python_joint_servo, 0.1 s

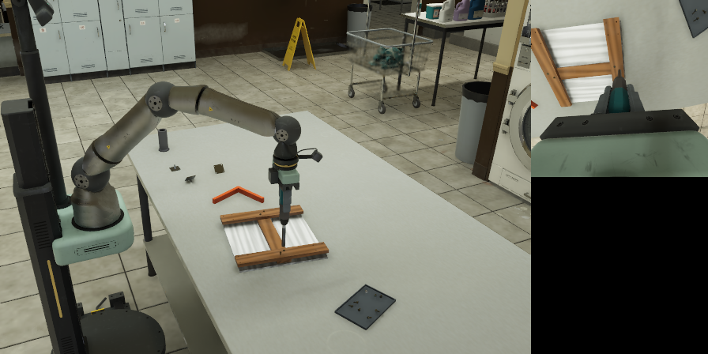R joints 37 40 -7 63 5 77 -34, 516 -416 196, 0 0 -100, -16 -99 0, 27. Torso joints 405. Base. Camera -35 -1540 919, 36 82 -45, 92 -40 0
arm.servo_j([0.647, 0.697, -0.128, 1.100, 0.083, 1.348, -0.599])
arm.gripper.move(0.027)
torso.move(0.405)
base.move(0.000, 0.000, 0.000)

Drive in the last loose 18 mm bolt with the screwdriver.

arm.servo_j([0.650, 0.683, -0.129, 1.134, 0.082, 1.329, -0.605])
arm.gripper.move(0.001)
